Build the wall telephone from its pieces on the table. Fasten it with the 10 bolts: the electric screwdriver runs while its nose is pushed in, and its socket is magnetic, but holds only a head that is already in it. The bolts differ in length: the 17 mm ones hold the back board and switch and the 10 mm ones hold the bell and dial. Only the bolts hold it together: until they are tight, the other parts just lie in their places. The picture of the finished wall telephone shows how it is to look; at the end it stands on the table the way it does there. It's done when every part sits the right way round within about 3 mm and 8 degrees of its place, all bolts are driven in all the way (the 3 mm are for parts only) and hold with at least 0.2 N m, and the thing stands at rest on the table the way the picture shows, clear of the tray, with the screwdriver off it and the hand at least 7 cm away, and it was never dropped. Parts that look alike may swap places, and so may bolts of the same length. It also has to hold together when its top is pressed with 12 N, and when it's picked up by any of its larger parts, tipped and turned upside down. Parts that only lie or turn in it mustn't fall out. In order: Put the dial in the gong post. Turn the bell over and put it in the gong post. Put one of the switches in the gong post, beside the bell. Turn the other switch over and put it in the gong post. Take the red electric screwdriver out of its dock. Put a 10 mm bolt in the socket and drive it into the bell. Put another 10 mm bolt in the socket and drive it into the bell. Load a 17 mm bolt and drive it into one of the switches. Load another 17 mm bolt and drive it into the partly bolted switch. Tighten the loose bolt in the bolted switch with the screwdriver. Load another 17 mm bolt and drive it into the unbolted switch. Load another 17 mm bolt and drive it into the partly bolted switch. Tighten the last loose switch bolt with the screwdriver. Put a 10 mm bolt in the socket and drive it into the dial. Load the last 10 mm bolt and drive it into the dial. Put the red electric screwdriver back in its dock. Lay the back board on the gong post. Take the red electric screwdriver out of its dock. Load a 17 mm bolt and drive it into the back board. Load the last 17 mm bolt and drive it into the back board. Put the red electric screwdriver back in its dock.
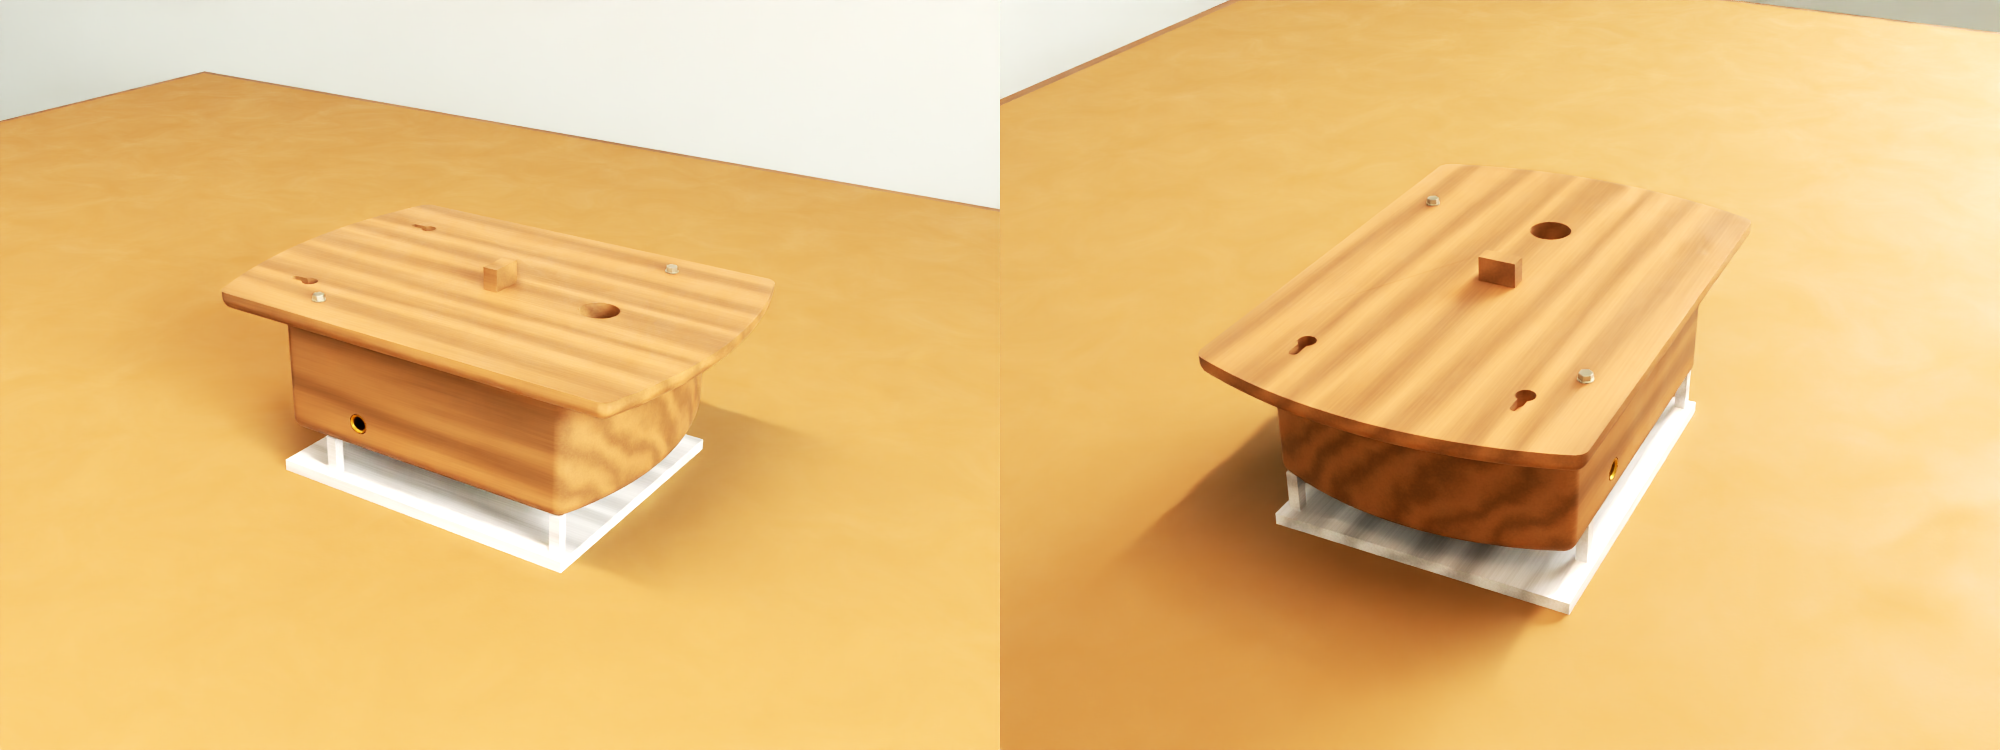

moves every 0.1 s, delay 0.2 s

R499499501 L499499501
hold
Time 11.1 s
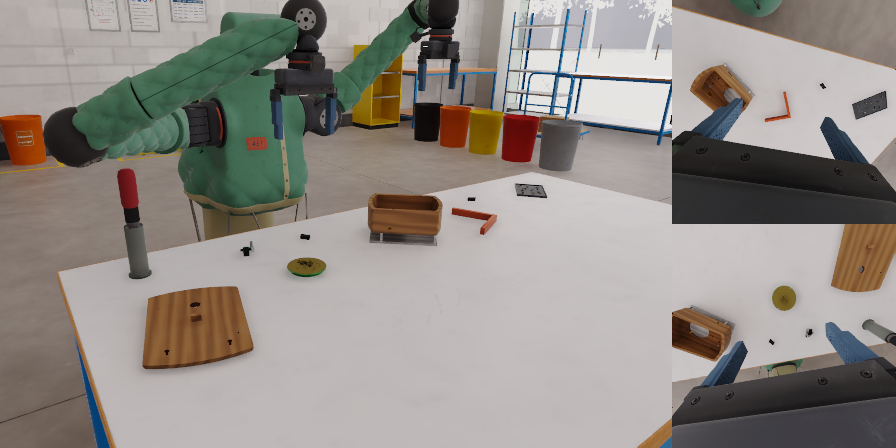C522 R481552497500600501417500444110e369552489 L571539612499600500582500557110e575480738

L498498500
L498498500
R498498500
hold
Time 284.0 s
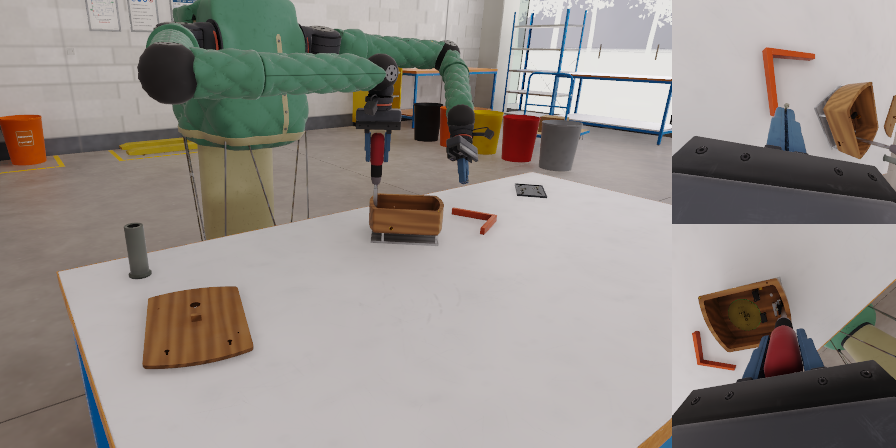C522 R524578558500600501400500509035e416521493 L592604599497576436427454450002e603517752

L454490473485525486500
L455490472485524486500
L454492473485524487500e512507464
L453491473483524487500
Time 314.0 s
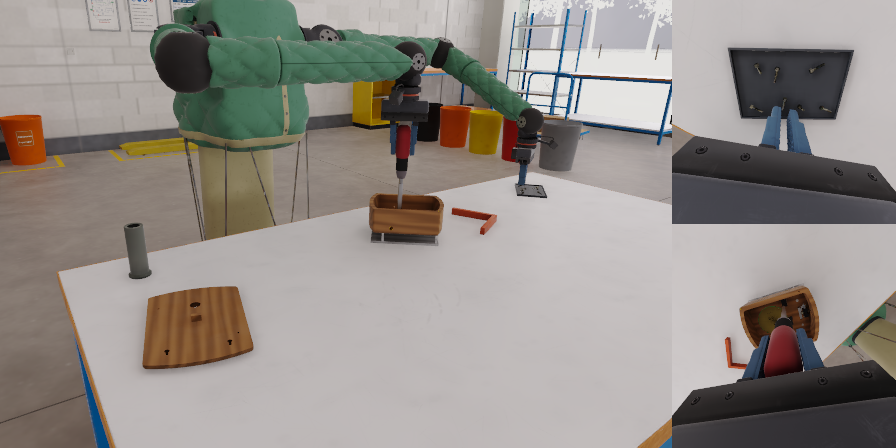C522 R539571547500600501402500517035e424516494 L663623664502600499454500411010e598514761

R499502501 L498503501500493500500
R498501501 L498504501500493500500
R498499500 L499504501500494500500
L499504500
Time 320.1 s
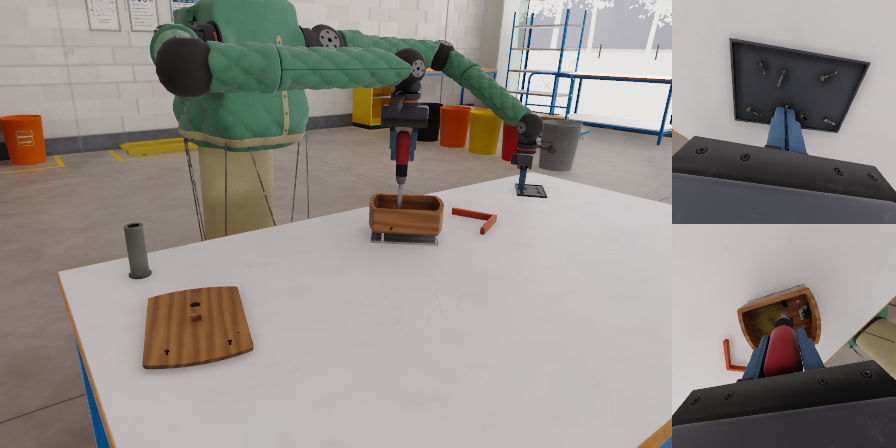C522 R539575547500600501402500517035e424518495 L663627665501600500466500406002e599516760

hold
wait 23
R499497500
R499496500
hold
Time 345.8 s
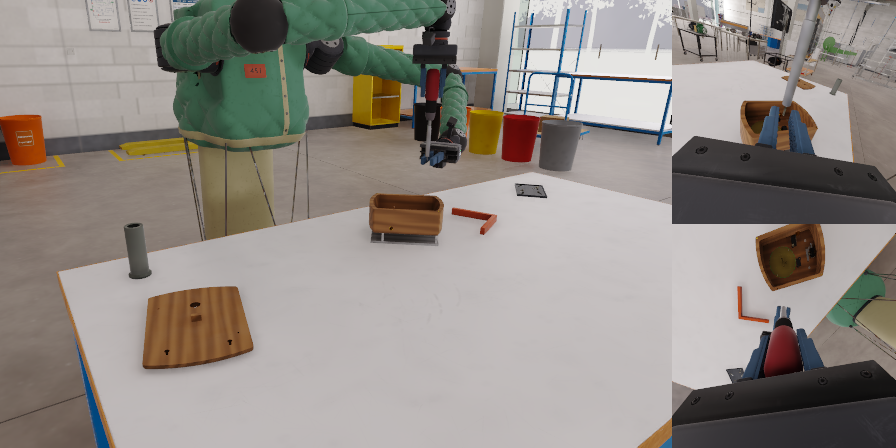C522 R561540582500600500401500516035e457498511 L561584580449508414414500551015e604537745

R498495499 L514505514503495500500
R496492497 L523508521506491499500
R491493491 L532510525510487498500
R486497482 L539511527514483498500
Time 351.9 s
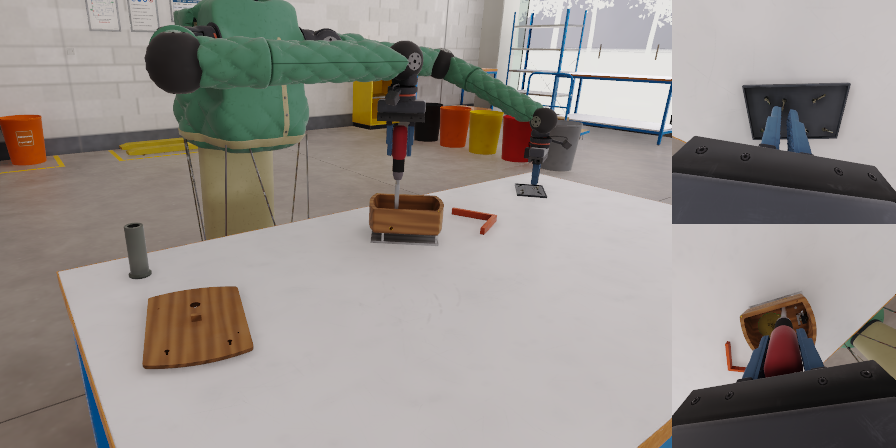C522 R536571543500600501401500516035e420516493 L674622664502600500450501413010e599524759

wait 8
L498499501
R499499500 L498502502500499500500
R499501500 L498505503500498500500
R499502501 L498507502500498500500
R499502501 L498507502500498500500
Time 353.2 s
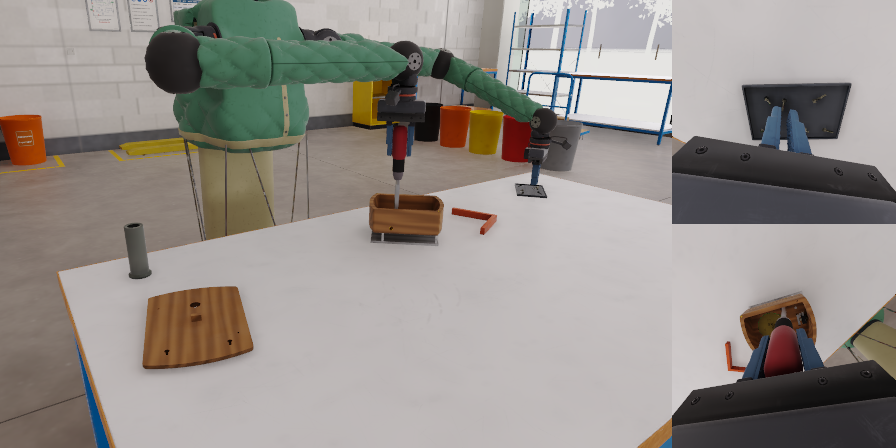C522 R536571543500600501401500516035e420516493 L673623664502600500451501413010e599524759

L499505501
R498499500 L499502501
L499501501
hold
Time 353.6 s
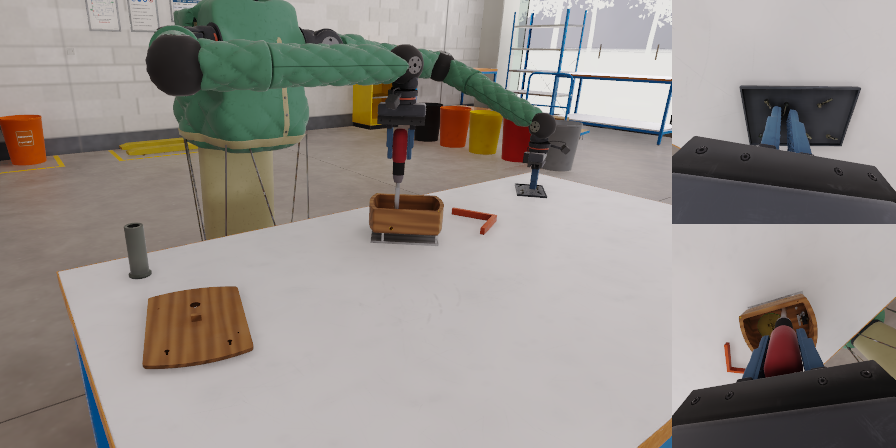C522 R536573543500600501401500516035e420517493 L673627664501600500453500412010e599526759

hold
hold
hold
hold
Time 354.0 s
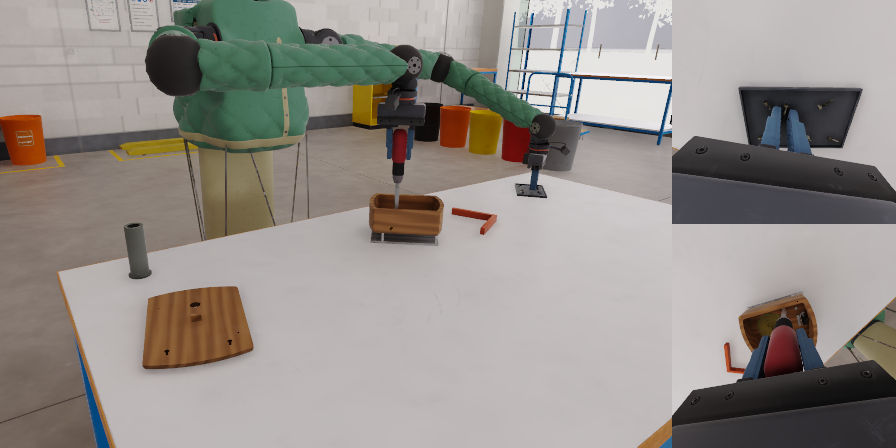C522 R536573543501600501401500516035e420517493 L673627664501600500453501412010e599527758

hold
hold
hold
hold
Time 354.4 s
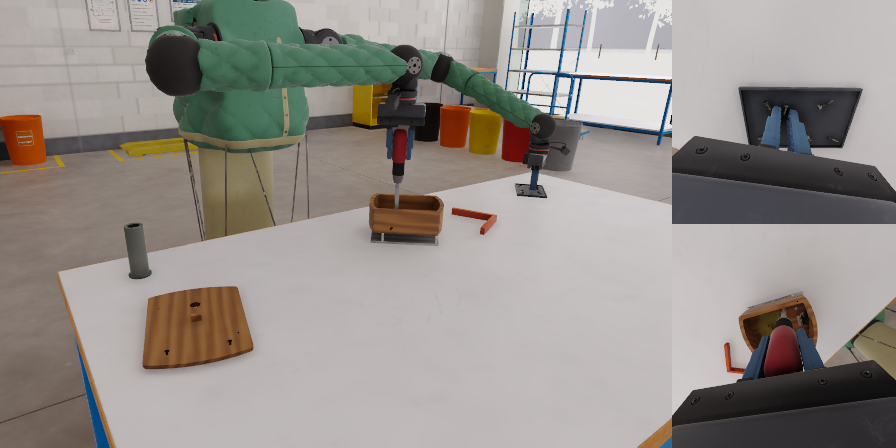C522 R536573543500600501401500516035e420517493 L673627664501600500453501412010e599527758

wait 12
R499498501 L498499501500500499490
R499500501
R499501501 L499499501500500500500
R499502500
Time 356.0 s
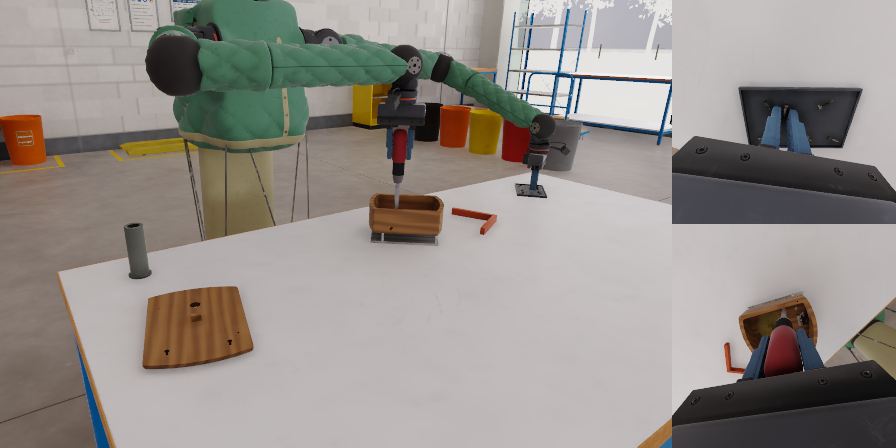C522 R536573543500600501401500516035e420518493 L673627664502600500453501412010e599527758

R499502500
hold
R498499501
hold
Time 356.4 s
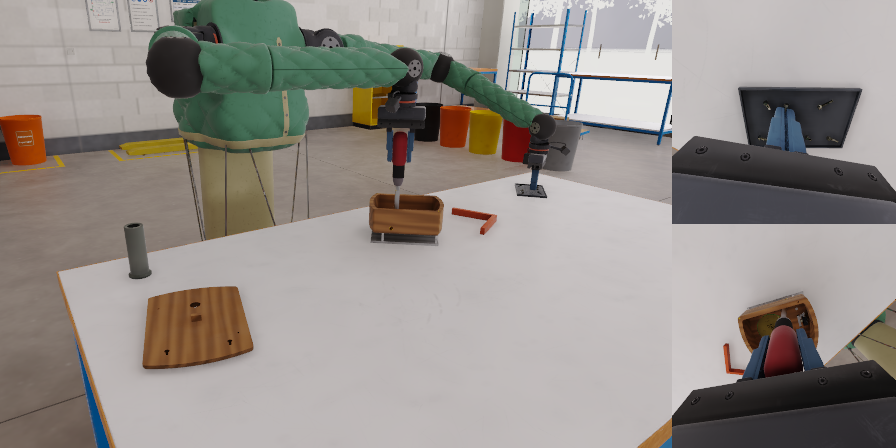C522 R536575543500600501401500516035e420519493 L673627664501600500453500412002e599527758

hold
hold
hold
hold
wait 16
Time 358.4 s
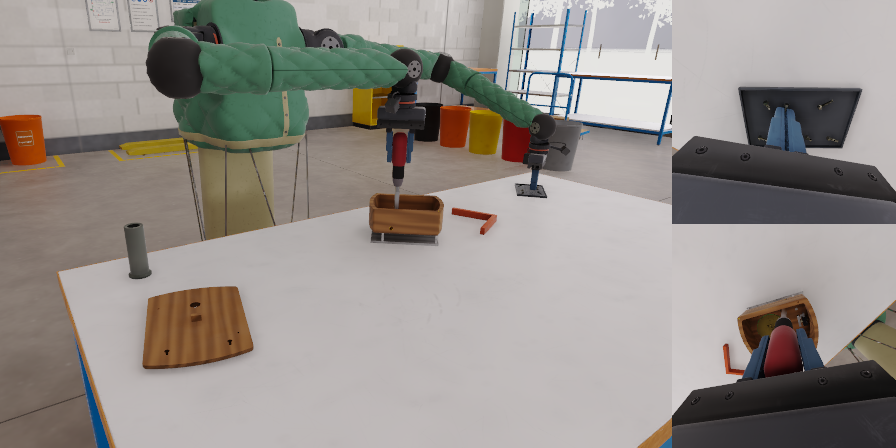C522 R536575543501600501401500516035e420519493 L673627664502600500453501412002e599527758

hold
R499497500
hold
R498496500
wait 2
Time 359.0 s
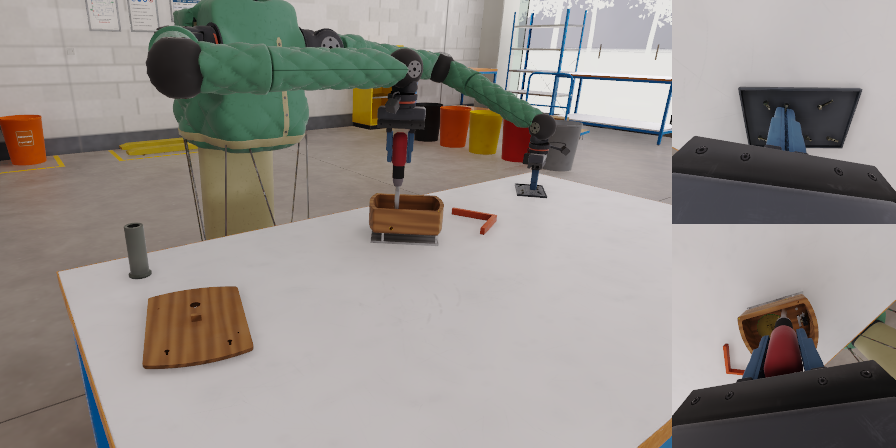C522 R536575543500600501401500516035e420519493 L673627664502600500453501412002e599527758

R499499501
hold
R499499500
hold
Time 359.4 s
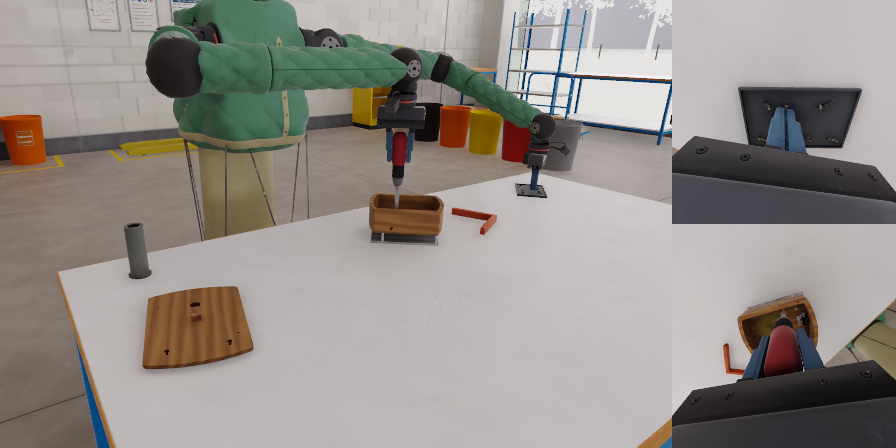C522 R536575543500600501401500516035e420519493 L673627664502600500453501412002e599527758

hold
hold
hold
hold
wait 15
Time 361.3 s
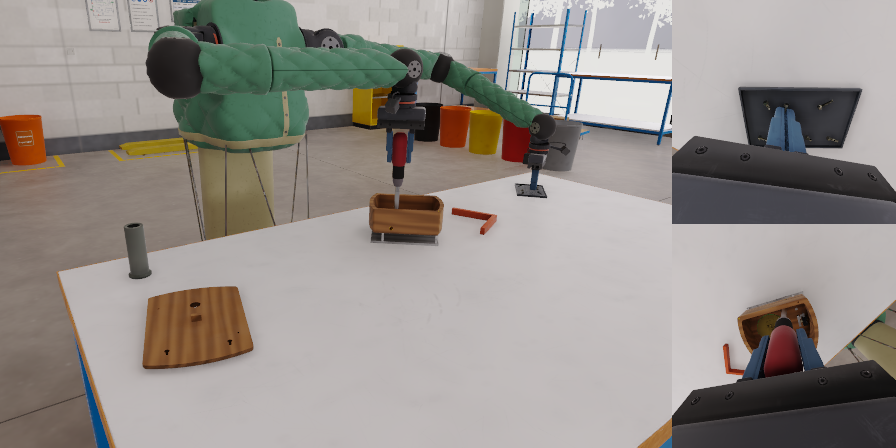C522 R536575543500600501401500516035e420519493 L673627664502600500453501412002e599527758

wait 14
L498498501
R498499500 L498495501
R498500501 L498489501
R498502501 L495481498499501499500
R498503500 L490476494498502499500
L481476487495504498500
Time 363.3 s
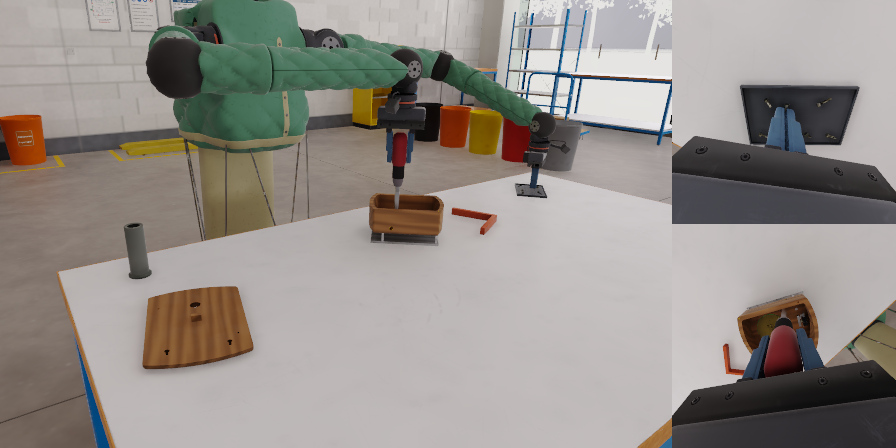C522 R536575543500600500401500516035e420519493 L673625664502600500453501412002e599526759

R499502500 L473479479493507497500
L466484472491509496500
L461489468489510495500
L458491466489511495500
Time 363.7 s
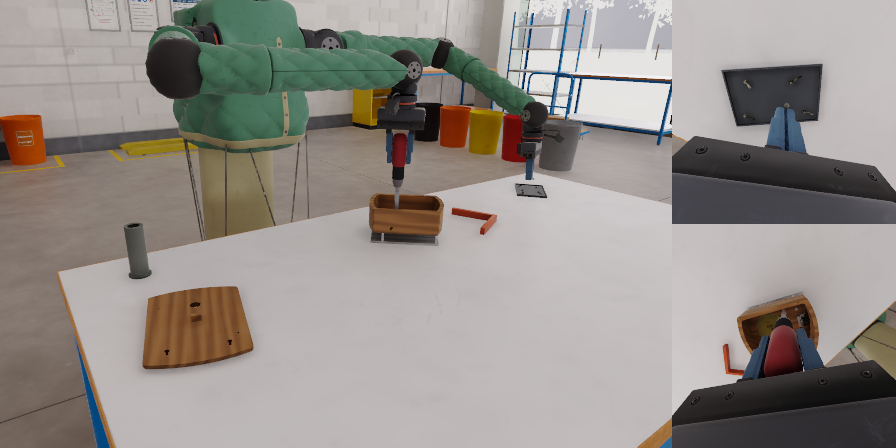C522 R536576543501600501401500516035e420519493 L664616657506600492446496416002e599514761

R498502501 L458491465489511495500
L459492466489511495500
R499502500 L459491467489511495500
R499502500 L458491467489511495500
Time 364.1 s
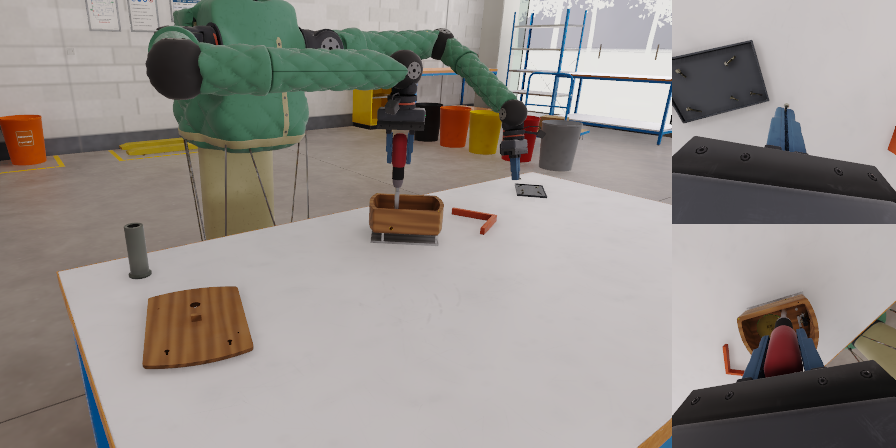C522 R536576543501600501401501516035e420519493 L647613641511596475432489427002e598506761

L456491465488511494500
L457491465488511494500
L458490466489511495500
R499503501 L458490466489511495500
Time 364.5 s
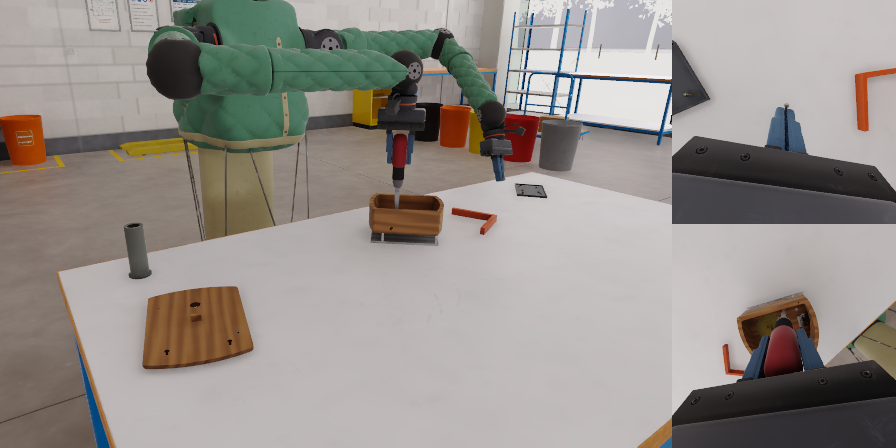C522 R536576543500600501401500516035e420519493 L629610626514590458420485442002e598506762

L458490466489511495500
L457490466489511495500
L457490467489511495500
L456490467489511495500
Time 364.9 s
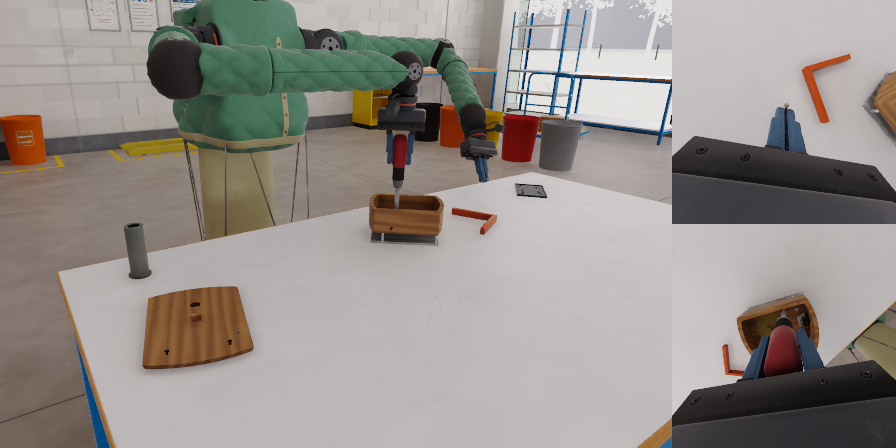C522 R536576543500600501401500516035e420519493 L611606610512580442410484459002e599515761

L456491467489511494500
L456491467489511494500
R499502501 L456490467489511495500
L457490468490510495500
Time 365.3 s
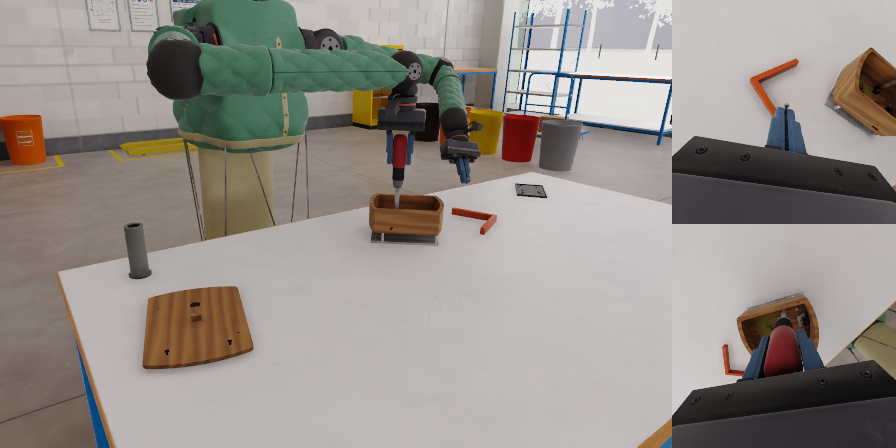C522 R536576543500600501401500516035e420519493 L592602595507569428403487478002e599532758

L455490468489511495500
L457490468489511495500
L457490469489510495500
L463495474491509496500
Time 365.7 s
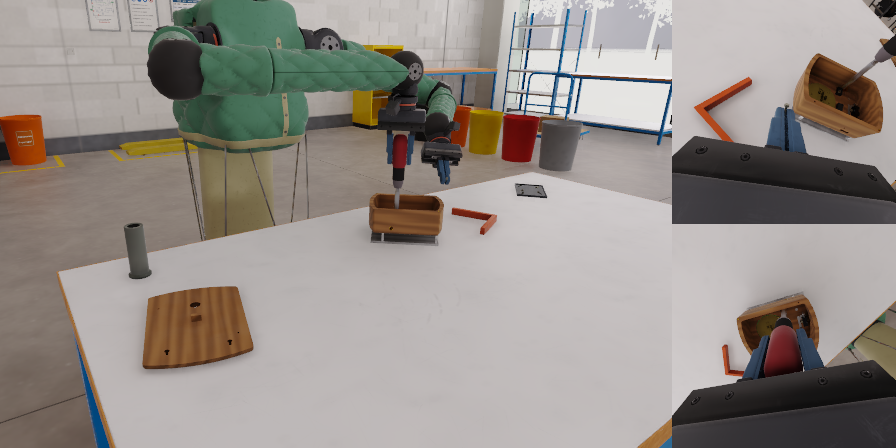C522 R536576543500600501401500516035e421519494 L573599580500557417400493495002e597554750

R499502501 L471501480493507496500
L480508487495505497500
L489512494e500507490
R499502501 L495511499499501500500
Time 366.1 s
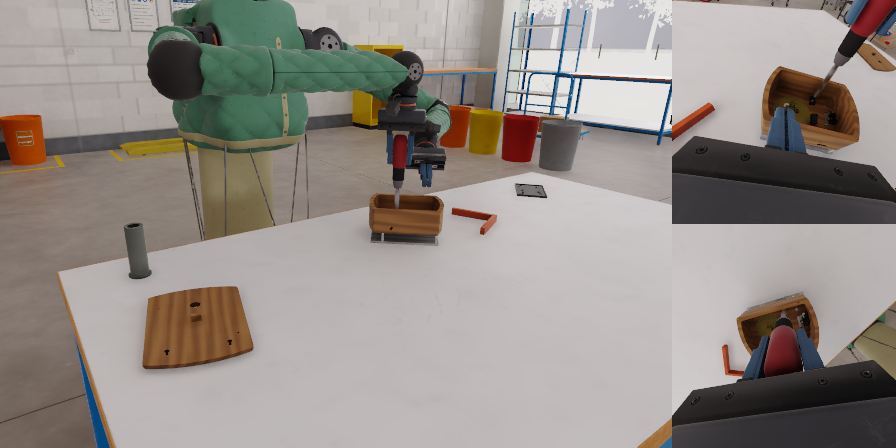C522 R536576543500600501401500516035e421519494 L559598569493546412400499508002e595570741

L498508500
R498503501 L499504501
L499501501
hold
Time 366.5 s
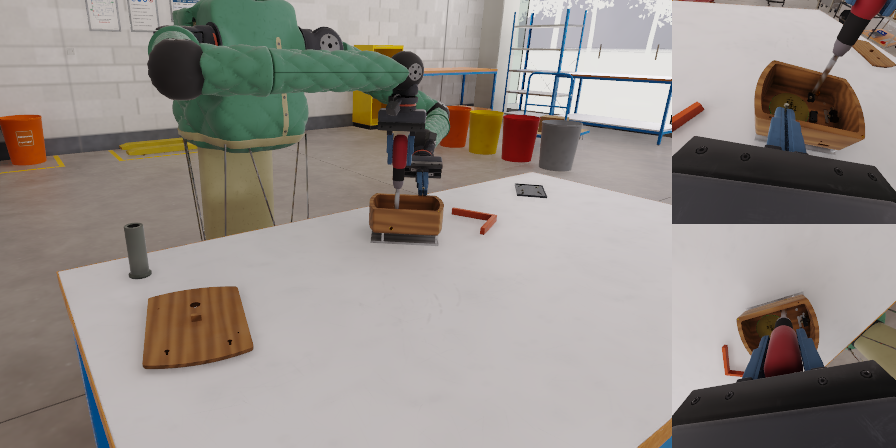C522 R536577543500600501401500516035e421519494 L557603568491545411400500510002e594573739

hold
hold
hold
hold
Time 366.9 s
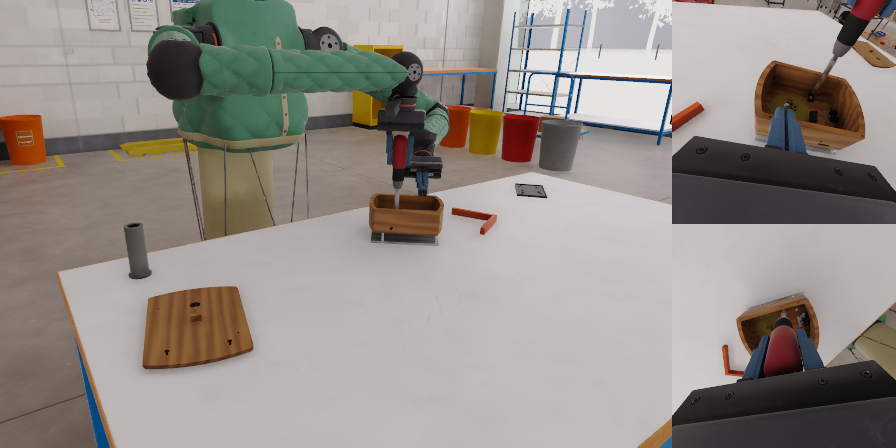C522 R536577543500600501401500516035e421519494 L557603568491545411400500510002e594573739

hold
hold
R499502501
hold
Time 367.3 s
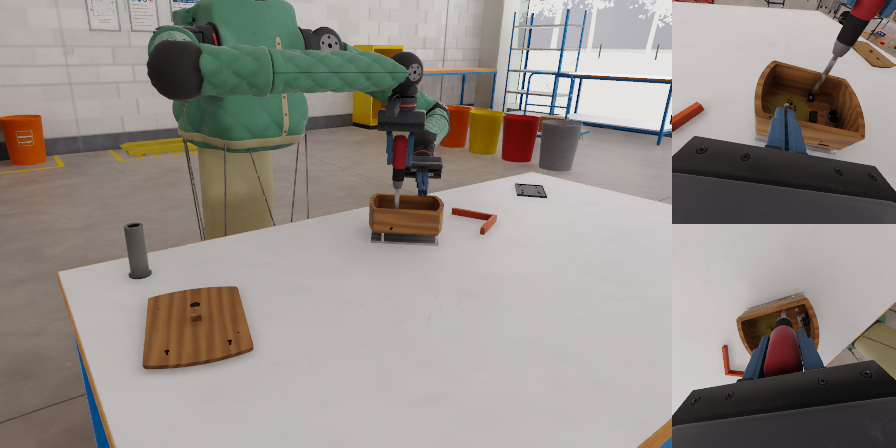C522 R536577543500600501401500516035e421519494 L557603568491544411400500510002e594573739

hold
hold
hold
R499503501
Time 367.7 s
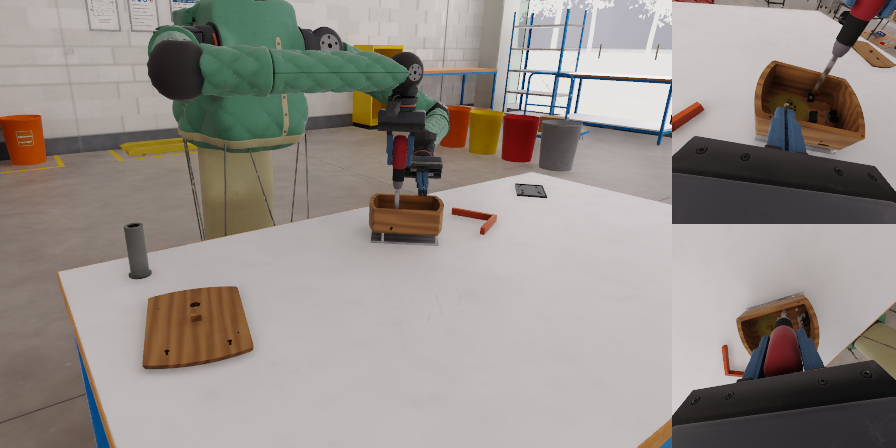C522 R536577543500600500401500516035e421519494 L557603568491545411400500510002e594573739

hold
hold
hold
hold
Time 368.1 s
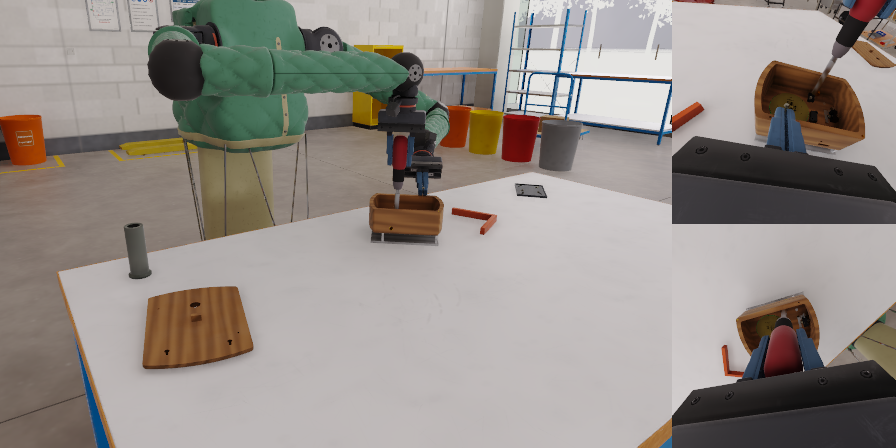C522 R536577543500600500401500516035e421520494 L557603568491545411400500510002e594573739

hold
hold
R498502501
hold
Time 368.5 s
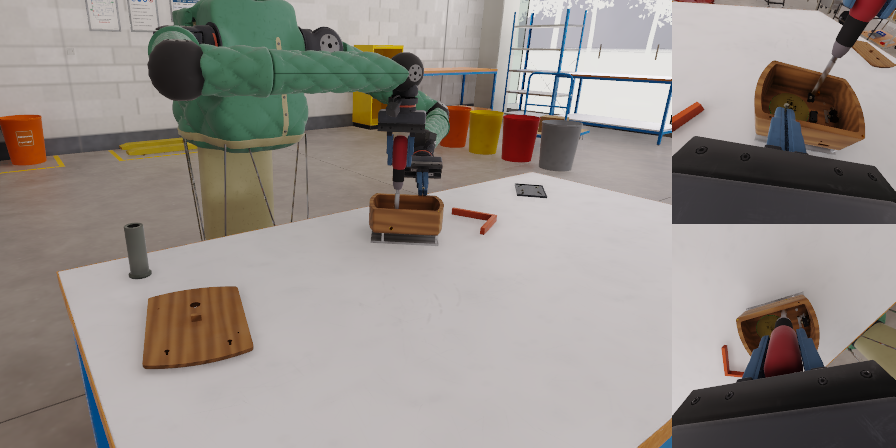C522 R536577543500600500401500516035e421520494 L557603568491545411400500510002e594573739

hold
hold
hold
hold
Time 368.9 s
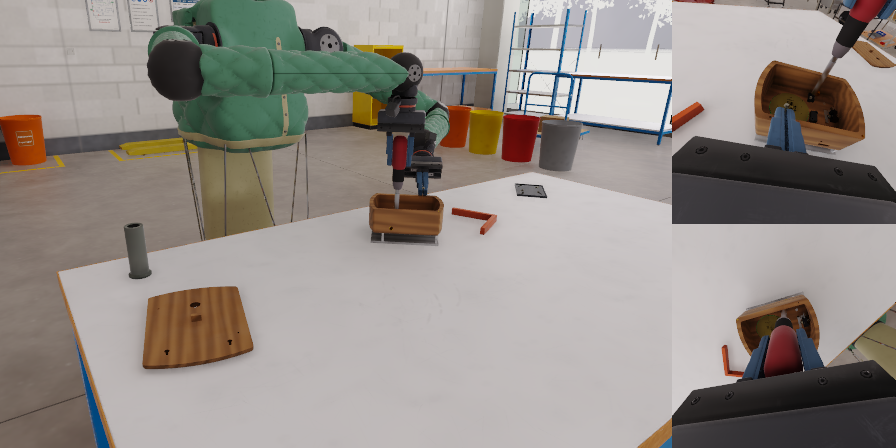C522 R536577543500600500401500516035e421520494 L557603568491545411400500510002e594573739

R499503501
hold
hold
hold
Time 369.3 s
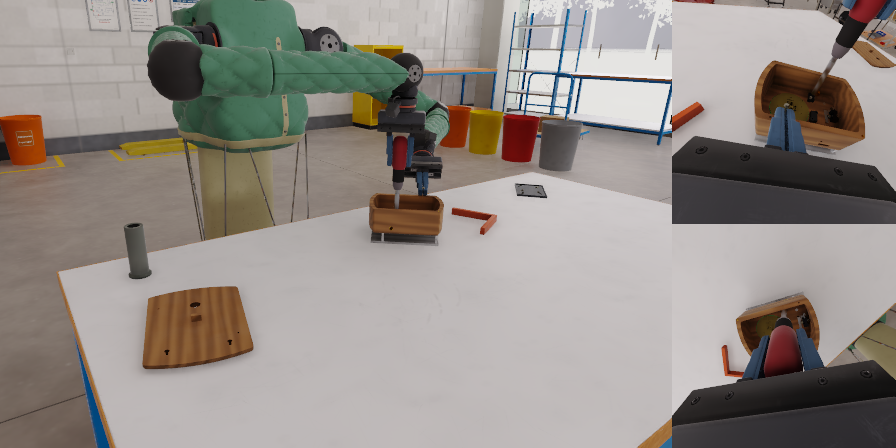C522 R536577543500600500401500516035e421520494 L557603568491545411400500510002e594573739

hold
hold
hold
hold
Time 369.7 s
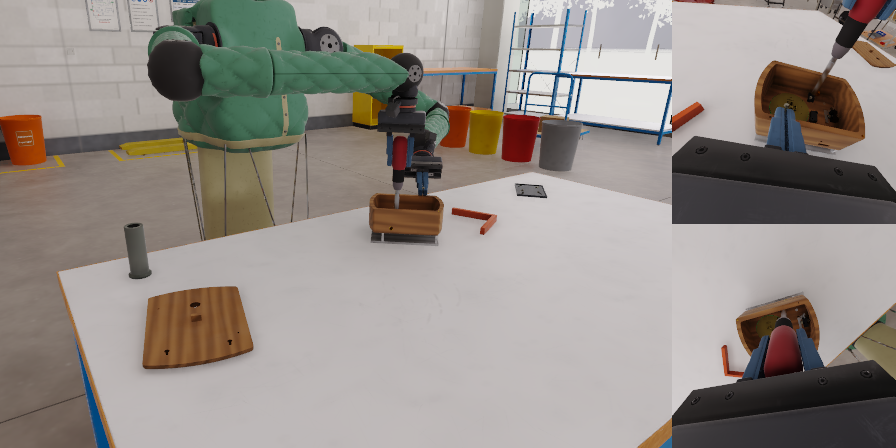C522 R536577543500600500401500516035e421520494 L557603568491545411400500510002e594573739

hold
hold
hold
hold
